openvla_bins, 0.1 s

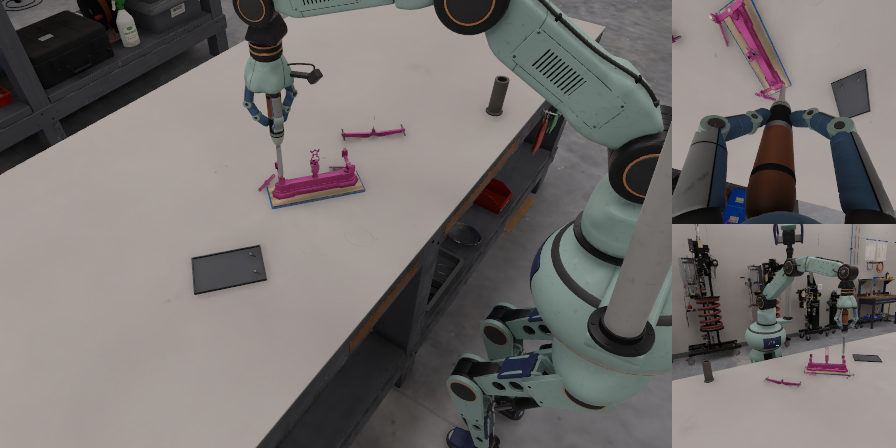R -127 -207 1026, -1 67 74, -66 55 -51, 22, tips 0 -25 145, 15 7 144, -14 6 144. Base. Camera 836, -1 -69 -73

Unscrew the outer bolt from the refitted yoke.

128 127 129 128 155 156 13 128 128 128 128 128 128 128 128 128 128 128 128
